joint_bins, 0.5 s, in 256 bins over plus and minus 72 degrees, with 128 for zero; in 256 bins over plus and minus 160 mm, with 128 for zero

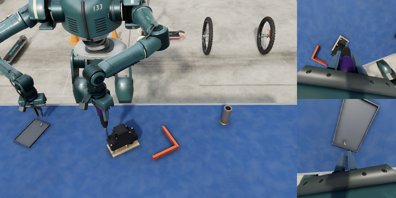R joints 59 59 -84 113 67 -77 -132, 383 -253 51, 1 0 -100, 14 -99 0, 9. L joints 97 21 -98 74 -82 87 11, 545 101 233, 0 1 -100, -65 -76 -1, 35. Torso joints 407. Base. Camera 1233 290 1035, -69 -1 -72, 0 100 -1

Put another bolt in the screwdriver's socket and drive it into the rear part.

128 128 128 128 128 128 128 22 127 128 128 128 128 128 128 0 128 128 128 128
